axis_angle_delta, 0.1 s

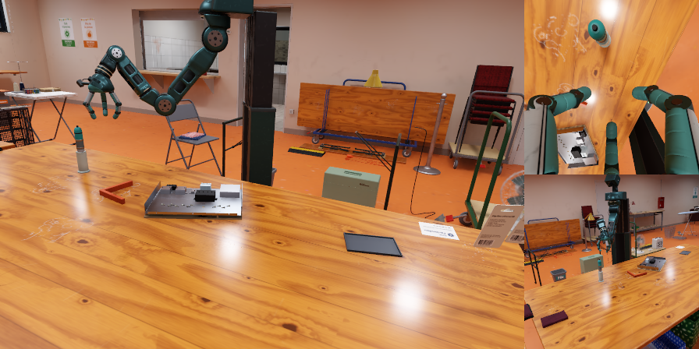R 527 43 247, 0 0 -100, -77 -64 0, 70, tips 0 -43 151, 38 22 151, -38 22 151. Base. Camera 195 1480 494, -22 -92 -34, -98 21 5

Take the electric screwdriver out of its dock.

position: 3.2 -0.6 0.1; rotation: 0.03 -0.11 -0.99 0.5; gripper: 7.0; thumb: 0.0 0.1 0.0; index: 0.0 0.0 0.0; middle: 0.0 0.0 -0.1
base: 0.0 0.0 0.0
